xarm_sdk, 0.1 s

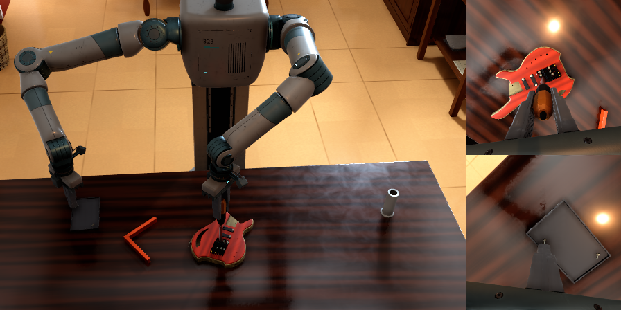R 437 -555 30, 0 0 -100, 73 68 0, 0. L 633 -46 180, 0 0 -100, 76 -65 0, 27. Base. Camera 1805 -134 1547, -72 7 -69, 8 100 3
right.set_servo_cartesian([437.3, -554.8, 30.2, 180.0, 0.1, 133.1])
right.set_gripper_position(0)
left.set_servo_cartesian([633.1, -45.6, 180.3, -179.9, -0.2, 49.8])
left.set_gripper_position(181)
base.move(0.0, 0.0, 0.0)

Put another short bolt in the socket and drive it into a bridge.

right.set_servo_cartesian([437.4, -554.8, 30.1, 180.0, 0.1, 133.1])
right.set_gripper_position(3)
left.set_servo_cartesian([632.0, -44.9, 181.2, -180.2, -0.3, 49.8])
left.set_gripper_position(0)
base.move(0.0, -0.1, 0.0)
